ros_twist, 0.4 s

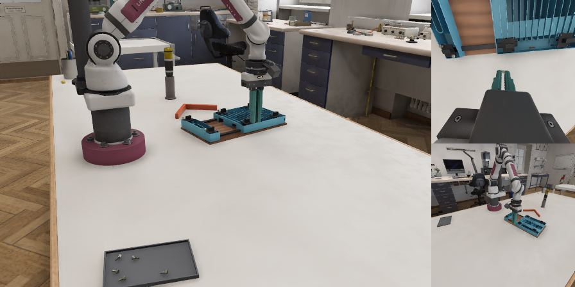R 412 -54 827, -1 -4 -100, 100 4 -1, 6. Camera -107 -1009 1186, 35 86 -38, 93 -38 0

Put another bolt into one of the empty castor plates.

twist: {linear: {x: 0.095, y: 0.107, z: -0.009}, angular: {x: 0.28, y: 0.04, z: 0.37}}
gripper: {position: 0.004}
